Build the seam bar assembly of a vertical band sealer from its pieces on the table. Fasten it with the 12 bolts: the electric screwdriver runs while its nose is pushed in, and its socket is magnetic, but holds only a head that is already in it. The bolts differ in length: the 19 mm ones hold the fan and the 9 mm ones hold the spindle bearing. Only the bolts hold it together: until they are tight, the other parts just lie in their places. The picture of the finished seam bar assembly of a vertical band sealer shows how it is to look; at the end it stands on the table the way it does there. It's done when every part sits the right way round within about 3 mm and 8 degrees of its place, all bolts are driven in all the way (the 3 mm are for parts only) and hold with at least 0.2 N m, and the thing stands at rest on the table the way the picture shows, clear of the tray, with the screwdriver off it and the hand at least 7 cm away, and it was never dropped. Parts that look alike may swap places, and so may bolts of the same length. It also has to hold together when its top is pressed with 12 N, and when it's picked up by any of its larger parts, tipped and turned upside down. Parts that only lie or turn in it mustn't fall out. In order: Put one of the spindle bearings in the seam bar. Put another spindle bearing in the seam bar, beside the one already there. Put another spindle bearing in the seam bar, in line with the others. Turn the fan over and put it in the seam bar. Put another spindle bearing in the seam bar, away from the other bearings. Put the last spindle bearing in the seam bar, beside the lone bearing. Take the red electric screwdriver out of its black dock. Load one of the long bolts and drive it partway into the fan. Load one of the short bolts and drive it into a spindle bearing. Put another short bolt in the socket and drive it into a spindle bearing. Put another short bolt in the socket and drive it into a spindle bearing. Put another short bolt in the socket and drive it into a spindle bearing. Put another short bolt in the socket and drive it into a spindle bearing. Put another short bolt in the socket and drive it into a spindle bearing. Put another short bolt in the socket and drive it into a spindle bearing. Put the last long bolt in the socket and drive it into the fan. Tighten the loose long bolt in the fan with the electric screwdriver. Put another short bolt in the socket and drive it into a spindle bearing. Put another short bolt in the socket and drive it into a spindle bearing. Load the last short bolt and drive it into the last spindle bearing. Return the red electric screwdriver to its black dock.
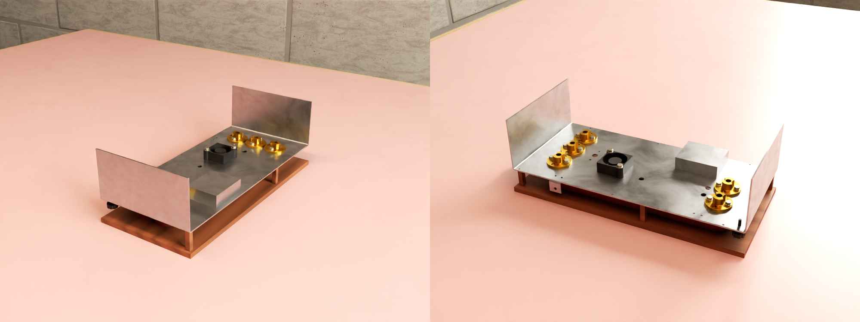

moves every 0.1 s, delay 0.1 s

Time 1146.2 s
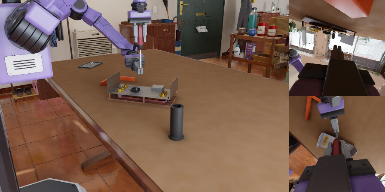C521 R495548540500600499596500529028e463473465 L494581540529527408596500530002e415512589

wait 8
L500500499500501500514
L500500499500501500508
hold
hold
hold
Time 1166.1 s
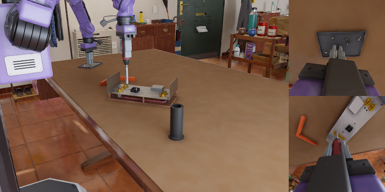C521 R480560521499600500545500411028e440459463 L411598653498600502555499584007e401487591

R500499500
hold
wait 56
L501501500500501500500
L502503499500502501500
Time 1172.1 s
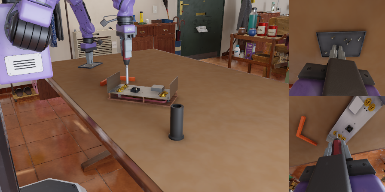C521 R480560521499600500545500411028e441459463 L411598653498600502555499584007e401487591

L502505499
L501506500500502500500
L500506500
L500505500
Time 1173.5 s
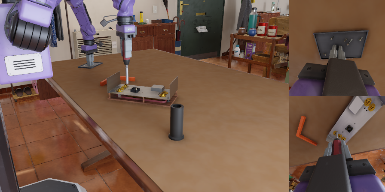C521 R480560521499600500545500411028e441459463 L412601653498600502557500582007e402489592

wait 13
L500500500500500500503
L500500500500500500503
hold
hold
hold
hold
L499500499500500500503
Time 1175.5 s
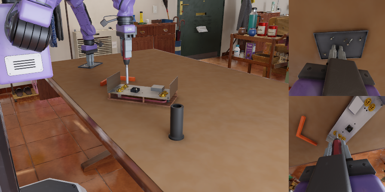C521 R480560521499600500545500411028e441459463 L412601653498600502557500582009e402489592

L499500499500500500503
L499500499500500500494
L500500500
L500500500500500500495
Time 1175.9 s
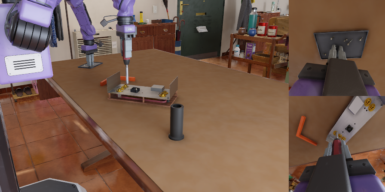C521 R480560521499600500545500411028e441459463 L412601653498600502557500582003e402489592

hold
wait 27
R500499500
R503496502500501500500 L500498500
R506492505500502500500 L500496500
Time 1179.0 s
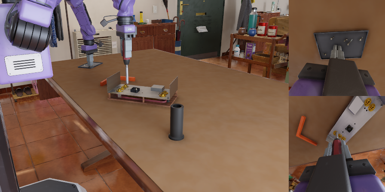C521 R480560521499600500545500411028e441460463 L412601653498600502557500582002e402489592

R512485510500504500500 L500492500
R518479514500505500500 L500490499
R524472520500507500500 L504487495499501499500
R528468524501509500500 L509487489498502497500
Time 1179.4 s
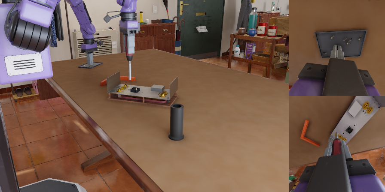C521 R485554525499600500540500409028e442461465 L412598653498600502557500582002e402487591

R528470525500509499500 L518488478495504494500
R525474522501508499500 L526490468493506491500
R519482517500506499500 L534492456490508488500
R514489512501505500500 L540493449488509486500
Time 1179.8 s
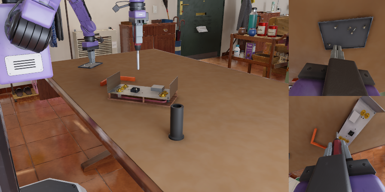C521 R494546533499600500532500405028e445464470 L419595644507600495562500579002e399482588

R508495507 L544494444487510485500
R504499503 L545495443486510484500
L546495442485510485500
L546494441485510485500
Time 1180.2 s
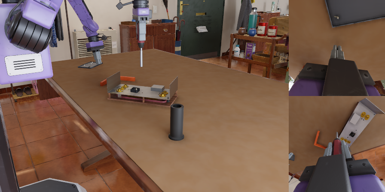C521 R496545535499600500529501404028e447466471 L433593626521595479570500572002e394478589

R499499500 L546493440484511485500e493501507
L545493440484511486500
L544493440483510487500
L544493440483510487500
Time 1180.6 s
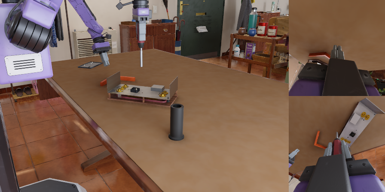C521 R496545535499600501529501404028e447466471 L448591607532586460578500563002e393479591

L544492440483510487500
L544491440483510487500
L544491440482510488500
L543492441482510489500
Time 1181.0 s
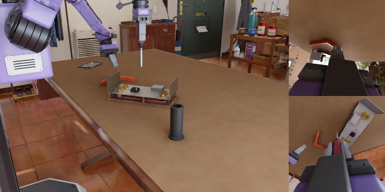C521 R496545535499600501529501404028e447466471 L462588587537572441585500553002e394484595

L543492441481510490500e519530506
L542491441481510490500
L541490441481510491500
L540490442481509491500
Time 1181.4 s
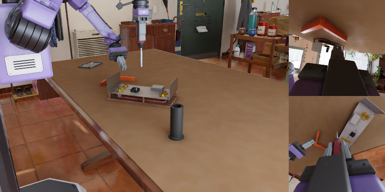C521 R496545535499600501529501404028e447466471 L476585568535554424591500542002e401494596

L539491444481509492500
L537492446482509492500
L533493451484508494500
L528495457487506495500
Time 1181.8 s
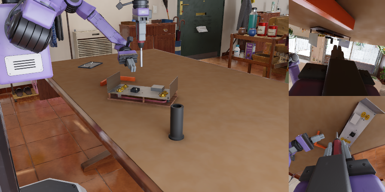C521 R496545535499600501529501404028e447466471 L488582551530535411595500532002e410507594

L520497467491503497500
L513498476494502498500
L507499485e508505492
L503499491
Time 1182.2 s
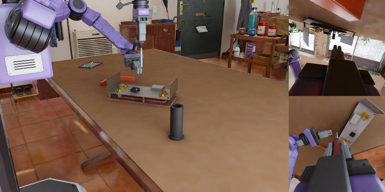C521 R496545535499600501529501404028e447466471 L494581541528527408596500529002e414513591

hold
L500501498
hold
hold
hold
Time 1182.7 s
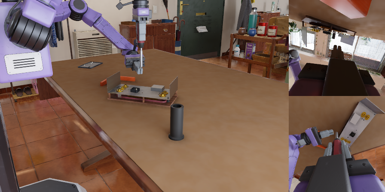C521 R496545535499600501529501404028e447465471 L494581540528526408596500529002e415513590

hold
hold
hold
hold
hold
hold
hold
R500499500
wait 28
R499499501
R499499503
R498500507
R497500510
R496501512e504506506
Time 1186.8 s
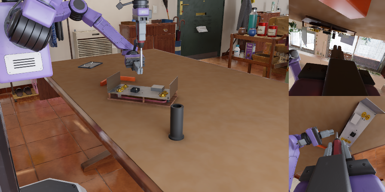C521 R496545536499600501529501404028e447466472 L494581540528526408596500529002e415513590

R496502511
R497503509e507505502
R499504505
R499504502 L500499500
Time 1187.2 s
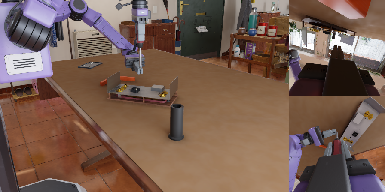C521 R495546539499600500529500404028e449467473 L494581540528526408596500529002e415513590

R500503500
R500502499
hold
hold
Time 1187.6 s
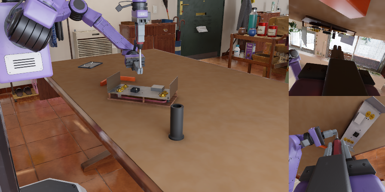C521 R495547540499600501529501404028e449468473 L494581540528526408596500529002e415513590

hold
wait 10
R500499501500496500500
R500499501499491500500
R499500501500485500500
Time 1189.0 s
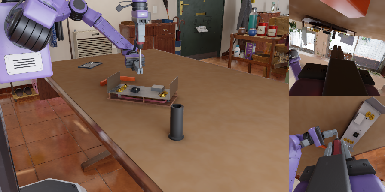C521 R495547540499600500533500405028e449468474 L494581540528526408596500529002e415513590

R499501501500480500500
R499501500500477500500
R499500500500476500500
R499500500500476500500
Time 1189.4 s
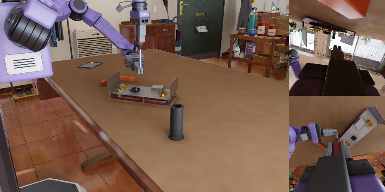C521 R495547540499600500554500416028e452468472 L494582540528527408596500529002e415513590

R499500500500476500500
R499499500500476500500
R499499499500476500500
R499499499500476501500
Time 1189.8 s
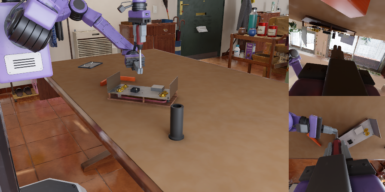C521 R495548540500600500575500434028e454469471 L494581540528526408596500529001e415513590

R500499499500476501500
R500499500500476501500
R500499500500476501500
R499499500500476501500
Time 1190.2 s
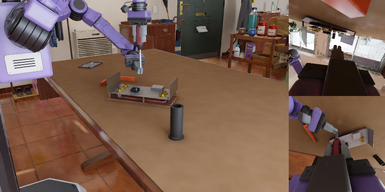C521 R495548540500600500590500456028e456470469 L494581540528526408596500529002e415513590

R499499500500476500500
R499499500500476500500
R499499500500476501500
R499499500500476501500
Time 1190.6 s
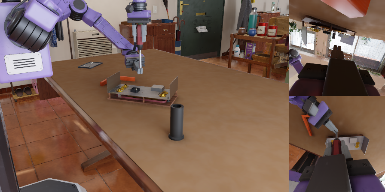C521 R495548540500600499598500483028e459471468 L494581540528526408596500529001e415513590

R499499500500476501500e511505493
R499499499500476501500
R499499499500476501500
R500499499500477501500
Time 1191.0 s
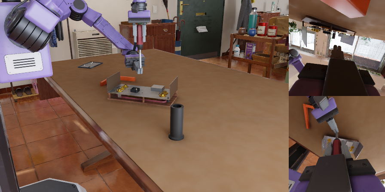C521 R495548540500600499599500510028e462472466 L494581540528526408596500529001e415513590

R500499499500480501500
R500500500500486501500
hold
R499500500500497500500
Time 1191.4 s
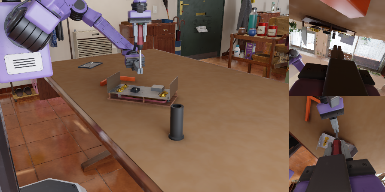C521 R495548540499600499596501528028e464473465 L494581540528526408596500529002e415513590

hold
hold
hold
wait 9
L500500500500500500514
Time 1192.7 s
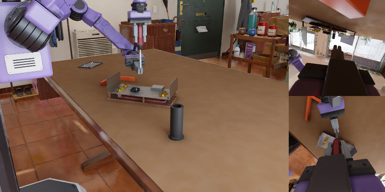C521 R495548541500600499596500529028e464473465 L494581540528526408596500529002e415513590

L500500500500500500508
hold
hold
hold
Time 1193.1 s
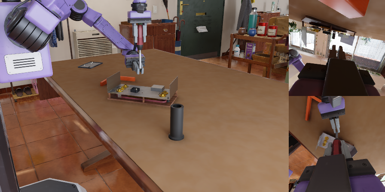C521 R495548541500600499596501529028e464473465 L494582540528526408596500529009e415513590

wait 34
L499499501
L498499504
R500498499 L496500508
R499496499 L494500513501501500500
R499494499500502500500 L491501517502503500500
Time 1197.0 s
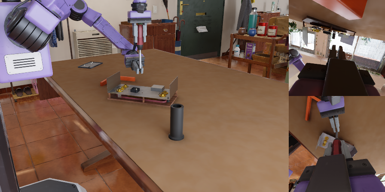C521 R495548540500600499596501529028e464473465 L493582543528527408596500529009e414513591

R497493498500505500500 L488501521504508501500
R495494495500512500500 L482502523506515501500
R491497492500519500500 L476503526509523502500
R488502488500527500500 L471505527512530501500
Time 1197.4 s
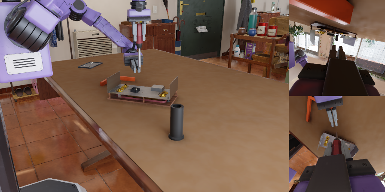C521 R493546539499600500598501518028e462471464 L488582550515532406599499515009e414514591

R485506486500532500500 L468505528515535500500
R483509484500537500500 L466506530516538498500
R481509483500539500500 L466505532517539497500
R481510482499540500500e478484495 L466505533516539495500
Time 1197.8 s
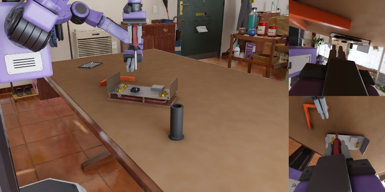C521 R488549534499600500598501479028e456465462 L478584559479547414597499476009e418518586

R481510482499540500500 L468505534516540494500
R481510482500540500500 L468506534515540492500
R481510482500540500500 L469506535514540490500
R481510483500539500500 L470505535513540489500
